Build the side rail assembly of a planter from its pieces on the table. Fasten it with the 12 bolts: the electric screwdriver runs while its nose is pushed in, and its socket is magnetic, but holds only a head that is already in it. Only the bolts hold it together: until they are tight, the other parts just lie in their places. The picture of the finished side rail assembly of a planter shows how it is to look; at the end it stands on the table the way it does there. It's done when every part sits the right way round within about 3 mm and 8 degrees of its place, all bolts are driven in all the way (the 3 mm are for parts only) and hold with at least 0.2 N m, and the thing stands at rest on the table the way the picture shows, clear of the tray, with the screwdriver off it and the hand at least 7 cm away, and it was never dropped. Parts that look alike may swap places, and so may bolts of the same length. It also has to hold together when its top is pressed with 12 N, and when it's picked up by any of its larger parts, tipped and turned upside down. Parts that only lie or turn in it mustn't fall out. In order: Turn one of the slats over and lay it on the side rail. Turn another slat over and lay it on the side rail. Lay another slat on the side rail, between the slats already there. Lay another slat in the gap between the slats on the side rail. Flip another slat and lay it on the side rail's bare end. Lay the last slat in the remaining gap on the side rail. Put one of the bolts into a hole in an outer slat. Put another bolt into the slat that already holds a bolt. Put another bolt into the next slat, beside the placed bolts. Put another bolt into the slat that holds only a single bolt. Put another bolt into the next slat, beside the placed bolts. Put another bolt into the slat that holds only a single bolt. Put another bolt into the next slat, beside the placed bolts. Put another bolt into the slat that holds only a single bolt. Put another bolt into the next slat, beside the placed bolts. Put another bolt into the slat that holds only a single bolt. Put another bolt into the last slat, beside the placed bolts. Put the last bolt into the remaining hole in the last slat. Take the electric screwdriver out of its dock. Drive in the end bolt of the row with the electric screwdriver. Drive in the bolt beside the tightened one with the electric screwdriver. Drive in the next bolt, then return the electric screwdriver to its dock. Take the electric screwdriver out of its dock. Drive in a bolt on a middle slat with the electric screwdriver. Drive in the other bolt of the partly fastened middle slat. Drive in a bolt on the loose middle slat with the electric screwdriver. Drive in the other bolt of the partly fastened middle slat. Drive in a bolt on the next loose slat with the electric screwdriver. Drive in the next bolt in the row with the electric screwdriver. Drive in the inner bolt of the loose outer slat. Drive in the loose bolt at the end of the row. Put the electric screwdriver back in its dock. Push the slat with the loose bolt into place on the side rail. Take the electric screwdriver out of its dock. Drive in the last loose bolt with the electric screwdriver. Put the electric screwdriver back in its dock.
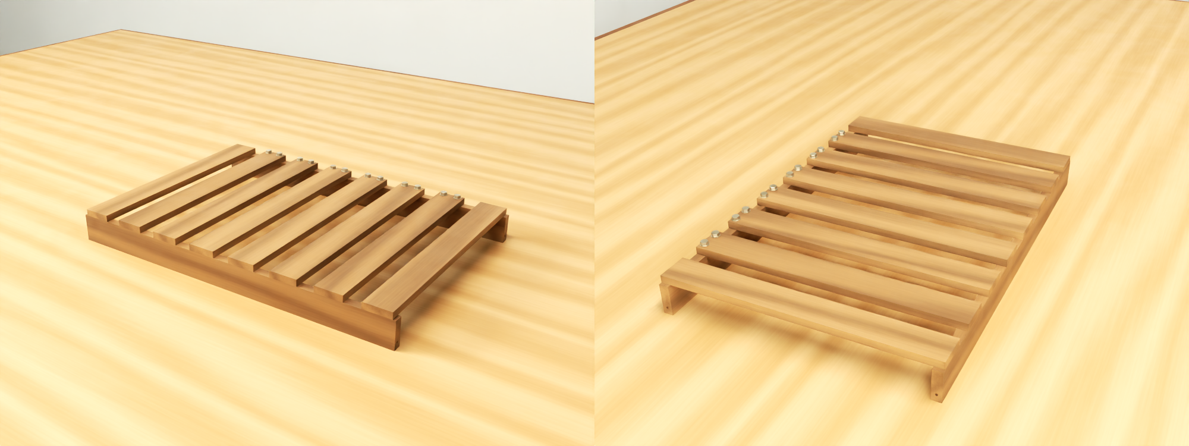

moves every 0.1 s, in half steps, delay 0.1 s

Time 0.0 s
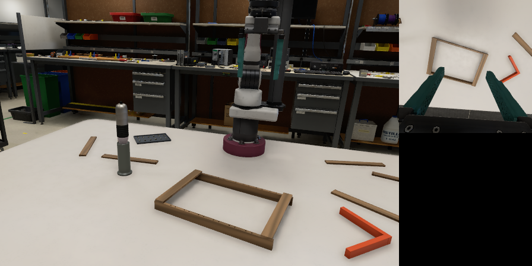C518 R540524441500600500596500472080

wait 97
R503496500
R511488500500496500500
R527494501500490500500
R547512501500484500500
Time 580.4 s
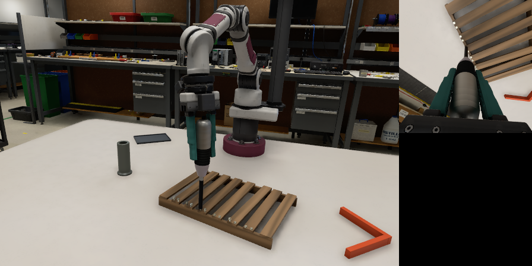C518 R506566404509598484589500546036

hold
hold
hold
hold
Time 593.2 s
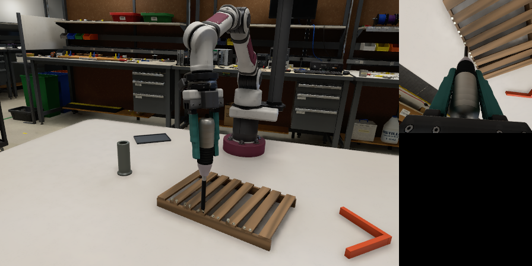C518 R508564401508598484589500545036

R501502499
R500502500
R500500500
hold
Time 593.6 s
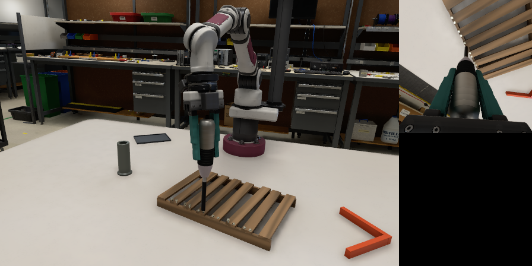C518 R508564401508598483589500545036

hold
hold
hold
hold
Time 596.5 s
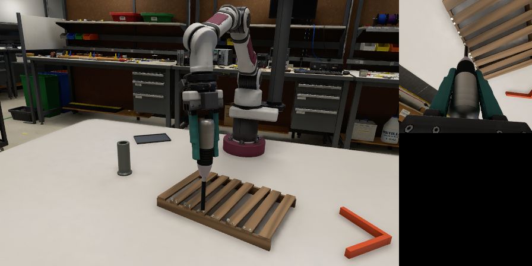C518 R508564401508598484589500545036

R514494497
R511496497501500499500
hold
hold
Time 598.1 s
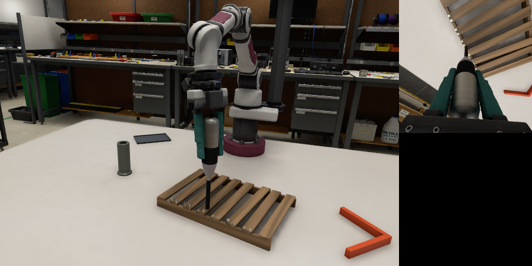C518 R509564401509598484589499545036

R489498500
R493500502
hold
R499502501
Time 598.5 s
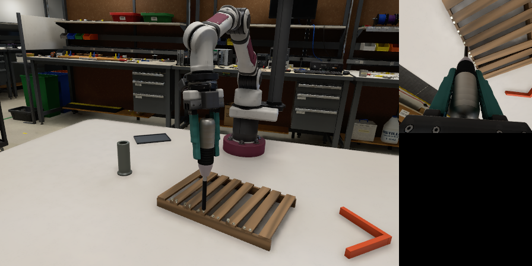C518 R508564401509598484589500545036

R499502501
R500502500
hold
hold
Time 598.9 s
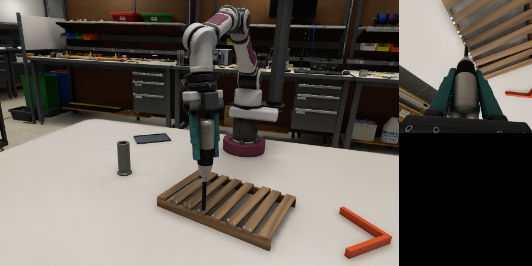C518 R508564401509598484589499545036

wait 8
R500502500
R500504500
R500508500
R499510499
R499510499
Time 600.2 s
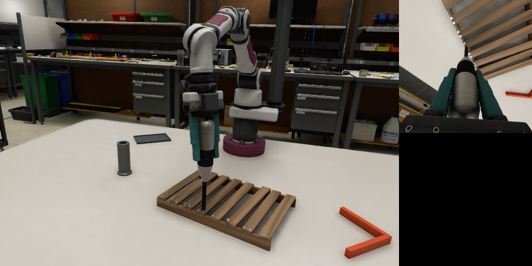C518 R508565401509598484589499545035

R500508500
R500506500
hold
hold
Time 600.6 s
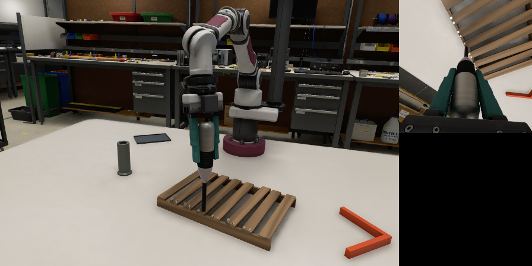C518 R508566401509598484589499545036

hold
R500506500
hold
hold
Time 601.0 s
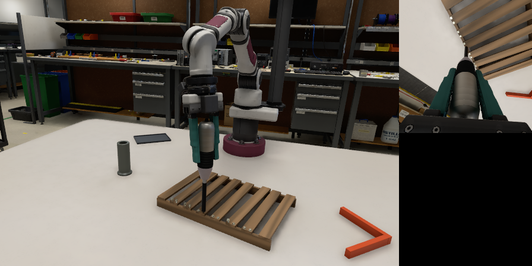C518 R508566401509598484589499545036

R501506499
hold
hold
R501506501
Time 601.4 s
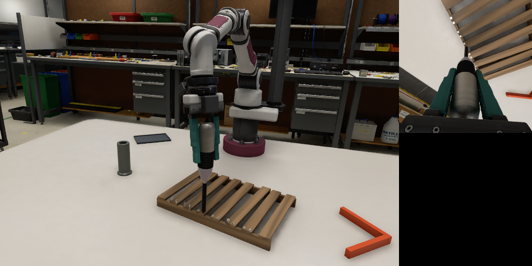C518 R508566401509598484589499545036

hold
hold
hold
R500506500
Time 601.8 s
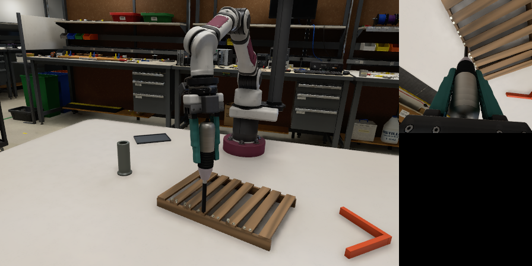C518 R508566401508598484589500545036

hold
hold
R499506499
hold
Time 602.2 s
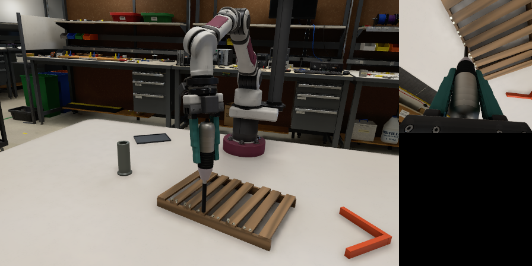C518 R508566401509598484589499545036

hold
R499506499
hold
R500506500
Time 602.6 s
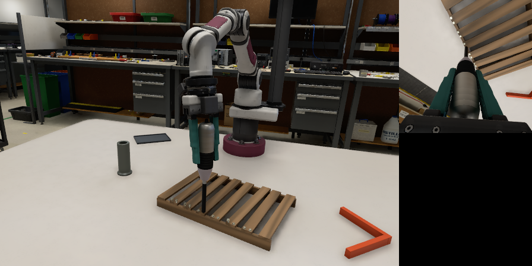C518 R508566401509598484589499545036

R500506500
hold
hold
hold
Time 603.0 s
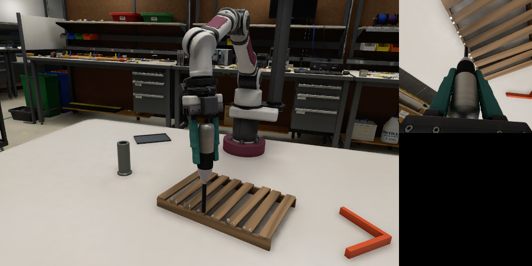C518 R508567401509598484589499545036

hold
R499506501
R500506500
hold
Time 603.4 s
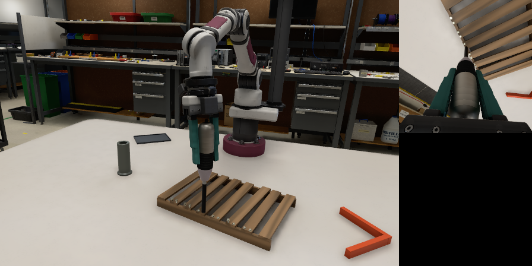C518 R508567401509598484589499545036

hold
R500506500
hold
hold
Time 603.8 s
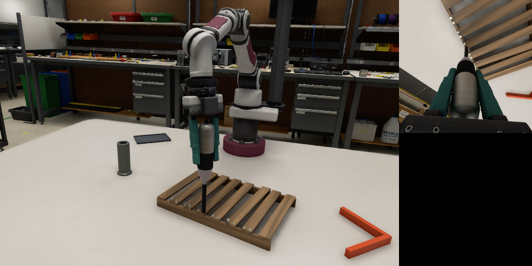C518 R508567401509598484589499545036

hold
hold
hold
R500506500
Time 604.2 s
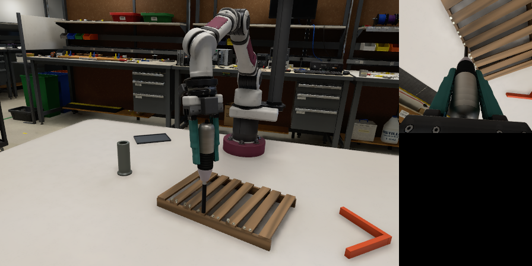C518 R508567401509598484589499545036

hold
hold
hold
R499506499
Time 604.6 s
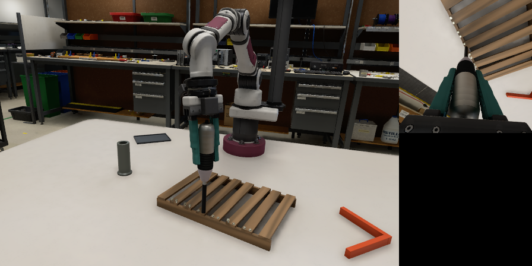C518 R508567401509598484589499545036

hold
hold
hold
hold
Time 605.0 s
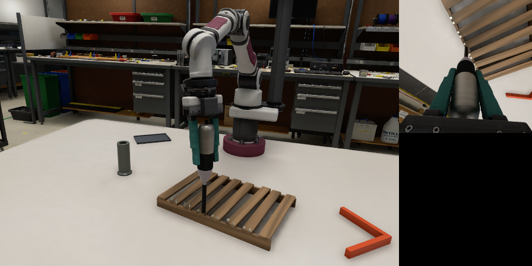C518 R508567401509598484589499545036

hold
hold
hold
hold
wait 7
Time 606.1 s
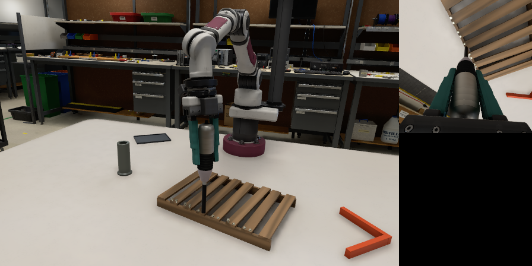C518 R508567401509598484589499545036

hold
hold
hold
hold
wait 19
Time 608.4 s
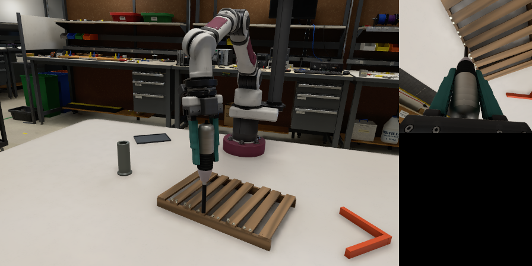C518 R508567401509598484589499545036

hold
hold
hold
hold
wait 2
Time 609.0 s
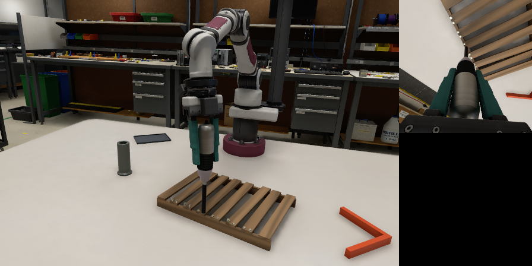C518 R508567401509598484589499545036

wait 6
R500502500
R500494500
R504492501499500504500
R513496507495500511500
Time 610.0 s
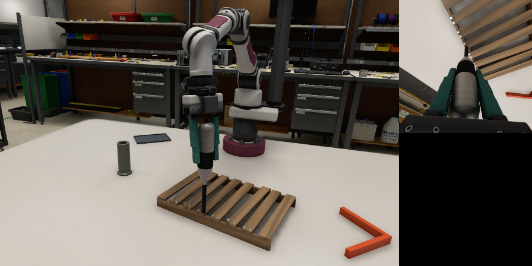C518 R508566401508598484589501545036

R521498512489500517500
R527498515488500521500
R528500514488500521500
R526500517490500519500
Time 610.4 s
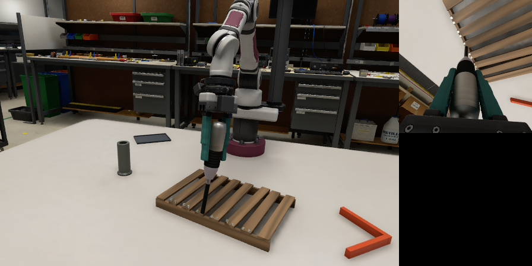C518 R514567404489595472587523543036

R523500517492500517500
R519500515495498511500
R513498510496498507500
R504490504499500501500
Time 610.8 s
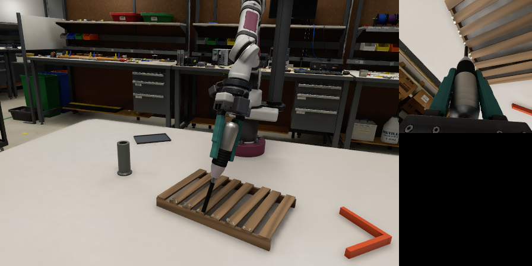C518 R517567406481592467585533542036

R494484497504502493500
R483478492510504484500
R472478489512504479500
R462484491512504479500
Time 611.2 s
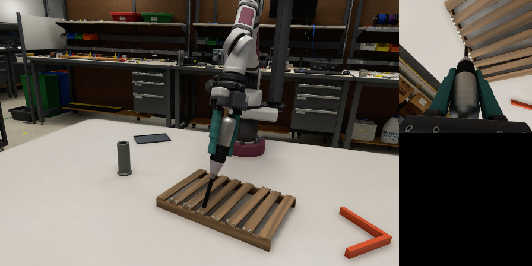C518 R514563405490596474588520542035

R455490495511504480500
R453496499508504480500
R458500501507504484490
R466502501505504489490
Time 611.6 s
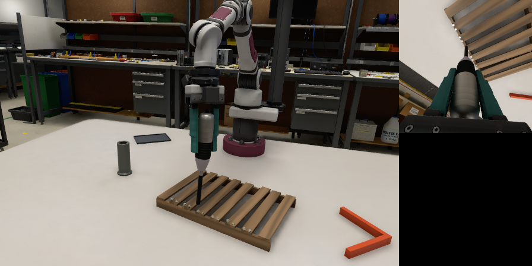C518 R504562405505598482591503540034

R476504502504502493490
R489502500501502499490
R497498500499502501490
R500498500499500501490
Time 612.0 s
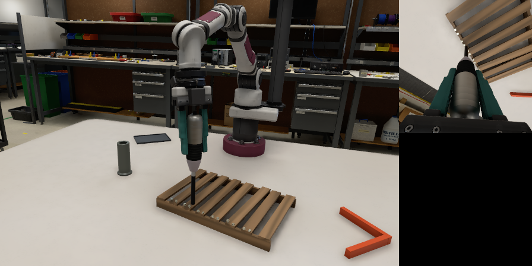C518 R501563405508598483592500539036

hold
hold
hold
hold
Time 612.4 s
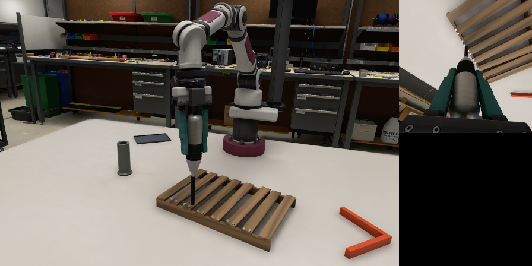C518 R501563405507598483592500539036

hold
hold
hold
hold
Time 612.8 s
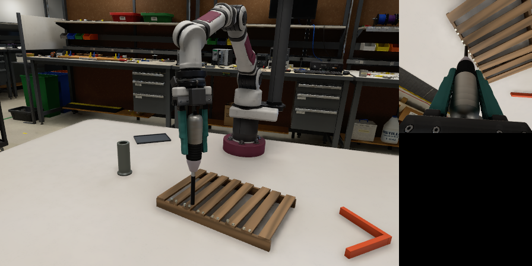C518 R501563405507598483592500539036

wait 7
R499498501
R494498503
R489500503
R490500502
R494500500
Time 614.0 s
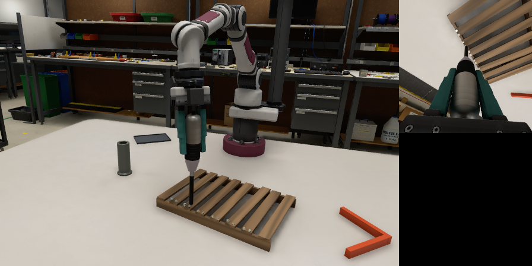C518 R499563405507598483592500539036

R497500500
R500502500
hold
R503502500
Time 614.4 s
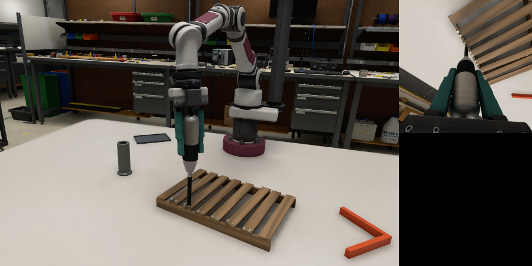C518 R499564405507598483592500539036

hold
R500500500
hold
hold
